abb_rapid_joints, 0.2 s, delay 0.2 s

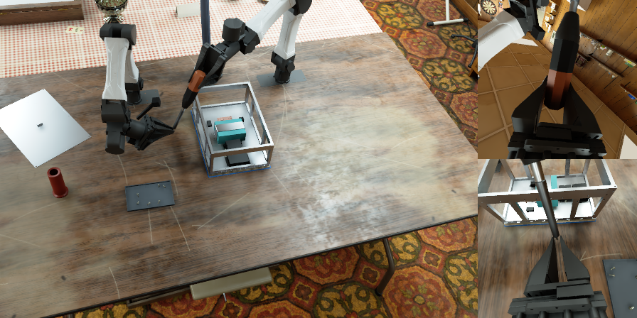R joints -15 14 115 67 38 61, 344 -214 875, 4 81 -59, 99 4 13, 11. L joints 62 -2 119 -32 103 10, 322 -128 1047, 66 -75 8, 75 64 -19, 34. Camera 1401 -410 2071, -58 25 -78, 29 95 9
T_ROB_R: MoveAbsJ [-15.3,14.4,115.2,66.6,37.8,60.8], vmax, fine, tool0;
T_ROB_R: g_MoveTo 11.2;
T_ROB_L: MoveAbsJ [62.2,-1.9,119.1,-31.7,103.5,9.8], vmax, fine, tool0;
T_ROB_L: g_MoveTo 33.8;

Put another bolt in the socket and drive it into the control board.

T_ROB_R: MoveAbsJ [-16.2,15.3,114.0,68.0,38.1,58.9], vmax, fine, tool0;
T_ROB_L: MoveAbsJ [62.2,-3.5,118.2,-28.5,103.3,9.4], vmax, fine, tool0;
T_ROB_L: g_MoveTo 23.7;
